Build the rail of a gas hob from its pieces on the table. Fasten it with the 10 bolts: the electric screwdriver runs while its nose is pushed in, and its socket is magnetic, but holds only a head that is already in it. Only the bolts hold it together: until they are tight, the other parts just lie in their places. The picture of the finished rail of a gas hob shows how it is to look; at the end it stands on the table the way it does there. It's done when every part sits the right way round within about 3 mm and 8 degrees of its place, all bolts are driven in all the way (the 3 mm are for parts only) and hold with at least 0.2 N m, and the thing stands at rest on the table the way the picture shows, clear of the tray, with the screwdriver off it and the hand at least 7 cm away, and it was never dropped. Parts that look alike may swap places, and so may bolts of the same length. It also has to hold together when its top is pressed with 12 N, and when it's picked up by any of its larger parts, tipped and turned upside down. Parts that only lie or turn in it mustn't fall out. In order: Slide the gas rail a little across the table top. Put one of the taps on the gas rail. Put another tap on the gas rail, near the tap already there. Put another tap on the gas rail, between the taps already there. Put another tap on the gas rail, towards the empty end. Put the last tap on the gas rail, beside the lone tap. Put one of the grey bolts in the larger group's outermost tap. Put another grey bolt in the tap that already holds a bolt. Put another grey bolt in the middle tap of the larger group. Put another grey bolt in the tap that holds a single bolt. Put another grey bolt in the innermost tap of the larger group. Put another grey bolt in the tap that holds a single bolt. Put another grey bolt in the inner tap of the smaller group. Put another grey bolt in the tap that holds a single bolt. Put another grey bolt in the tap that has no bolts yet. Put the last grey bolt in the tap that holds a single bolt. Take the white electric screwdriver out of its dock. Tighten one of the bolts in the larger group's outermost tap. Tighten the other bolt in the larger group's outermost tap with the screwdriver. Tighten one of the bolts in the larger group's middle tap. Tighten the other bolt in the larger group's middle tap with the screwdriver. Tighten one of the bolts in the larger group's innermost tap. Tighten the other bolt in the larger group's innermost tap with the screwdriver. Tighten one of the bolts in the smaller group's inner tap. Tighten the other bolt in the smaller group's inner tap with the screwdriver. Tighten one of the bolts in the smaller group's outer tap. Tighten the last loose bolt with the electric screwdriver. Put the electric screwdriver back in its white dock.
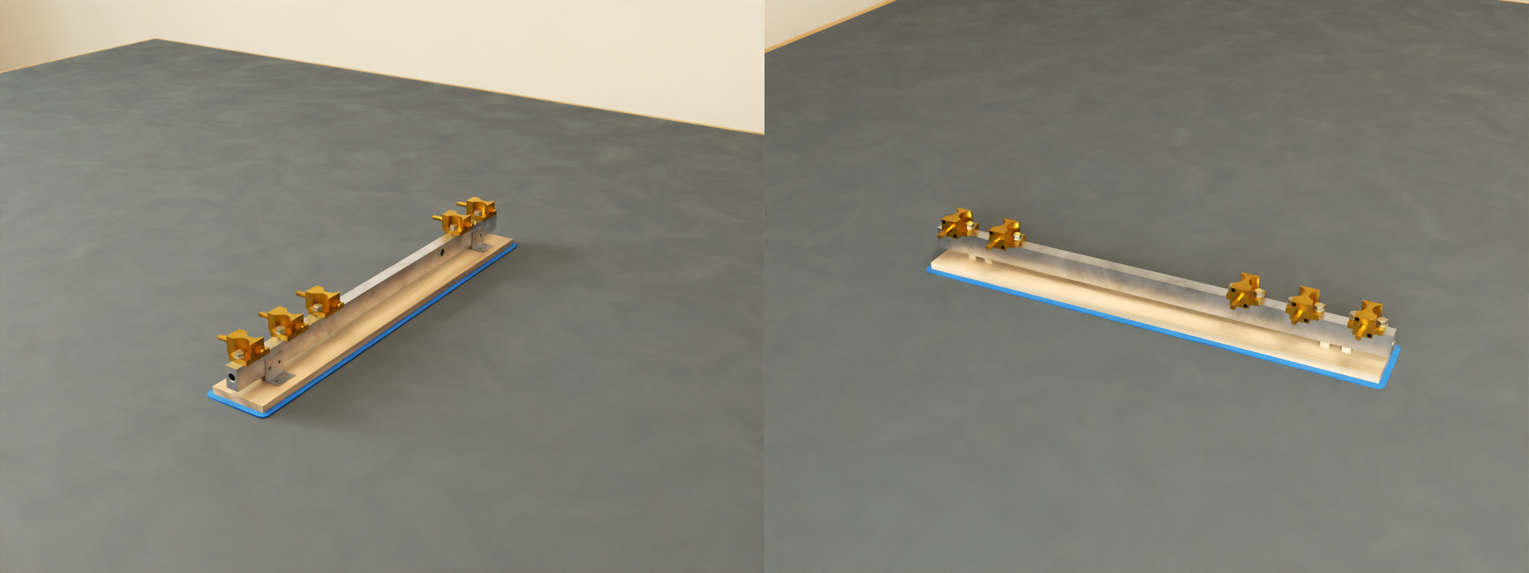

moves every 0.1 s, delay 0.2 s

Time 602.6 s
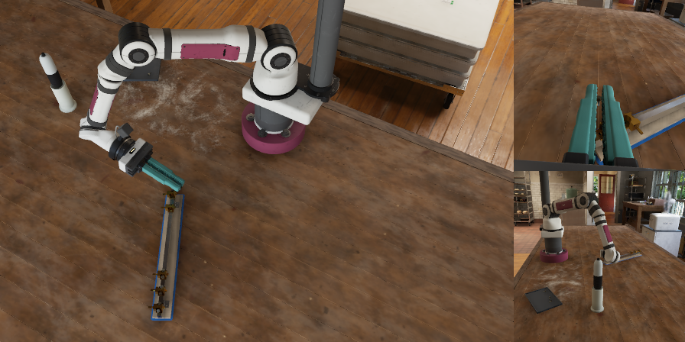C557 R453757407585521451450501413005

hold
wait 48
R500500499
R499500496
R496501493
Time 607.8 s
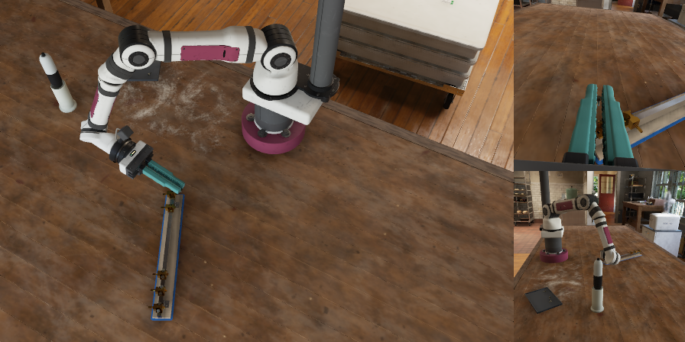C557 R453758407584521451450500414005

R492501488
R488500483
R488501482
R490502483
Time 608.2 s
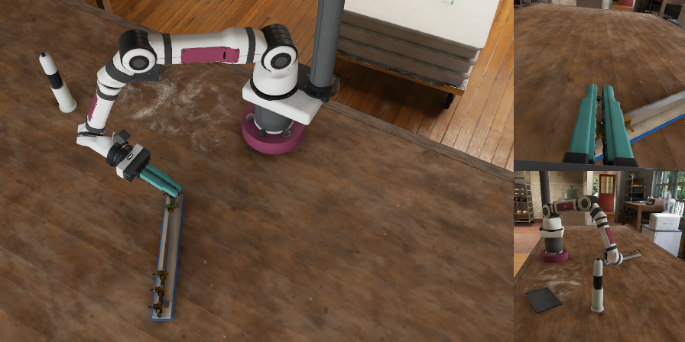C557 R450758403585521451450501413005

R494505488
R497507495
R499506499
R499504501
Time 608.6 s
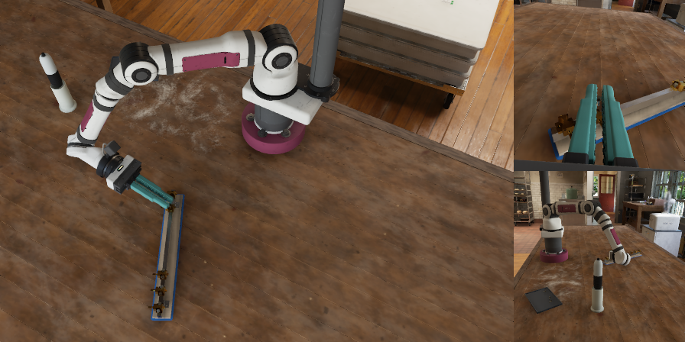C557 R447760397585521451450501413005

hold
R500501500
hold
hold
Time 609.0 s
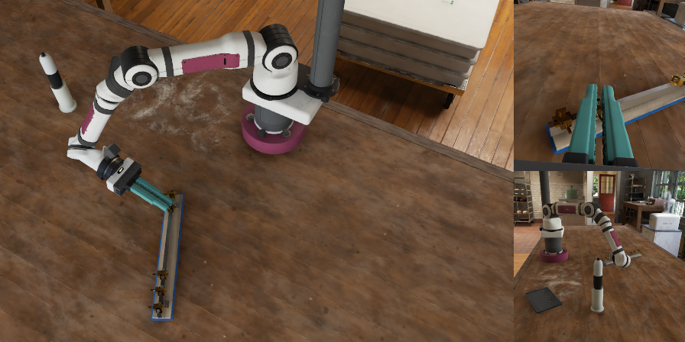C557 R446761397584521451450500414005

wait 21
R501499500
hold
R501500499
R501500499
hold
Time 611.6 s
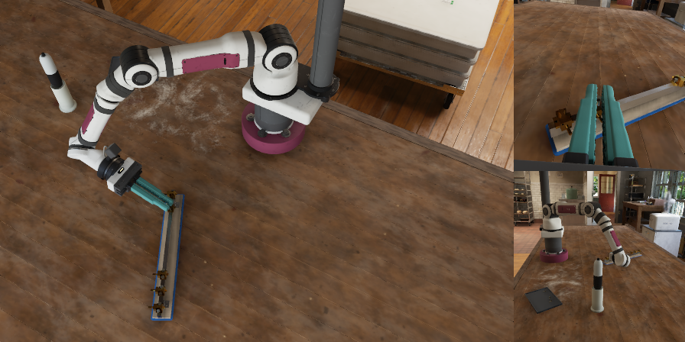C557 R447761397584521451450500414005

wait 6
R500501500500500501500
R500502500500500502500
R500502500499499503500
R500502500
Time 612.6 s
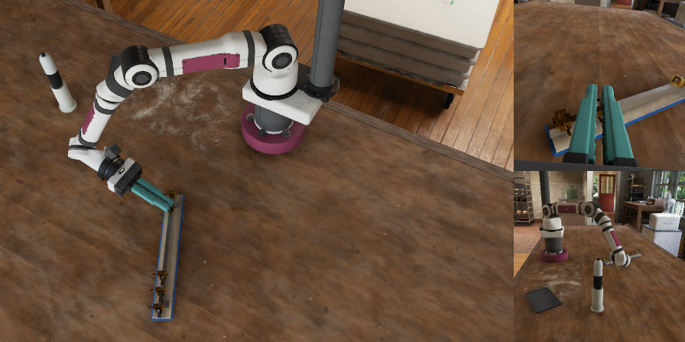C557 R447761397584522451450500414005

R500502500500500502500
hold
hold
R500500499
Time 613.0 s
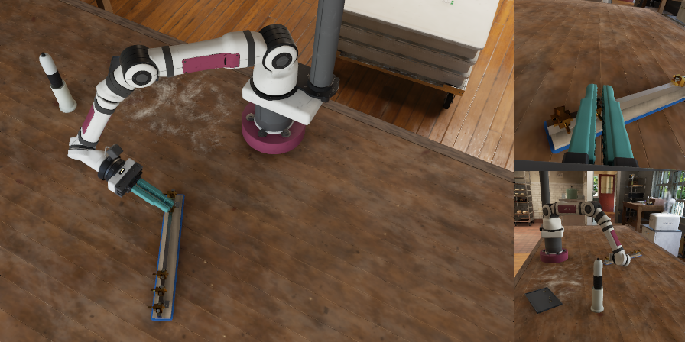C557 R447762397584524451450498413005

hold
hold
hold
hold
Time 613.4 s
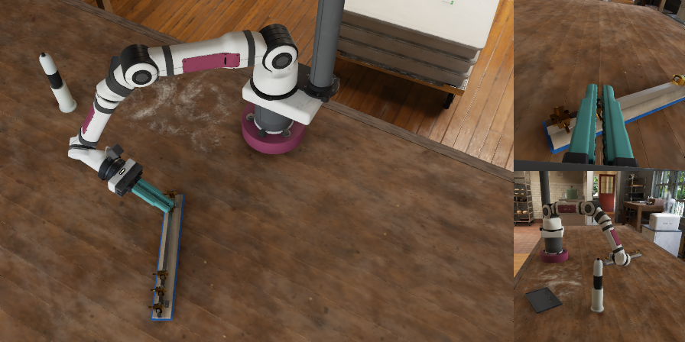C557 R447762397584525451450498413005

hold
hold
hold
hold
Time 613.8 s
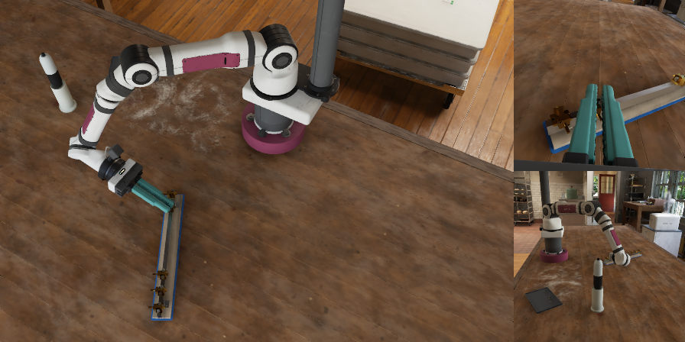C557 R447762397584525451450498413005

hold
R500499500
R500499500502501500500
R500499500504501500500
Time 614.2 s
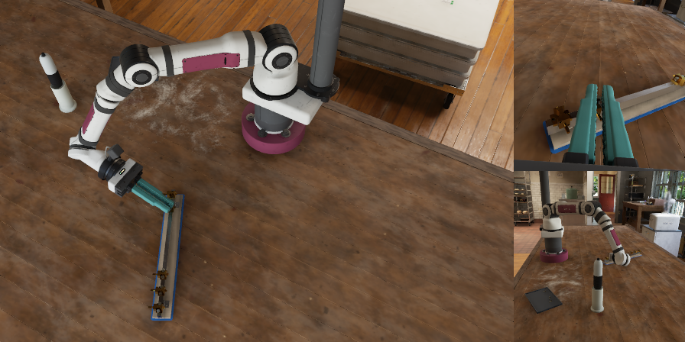C557 R447762397584525451450498413005

R500500500503501500500
R500501500502501500500
R500501500
hold
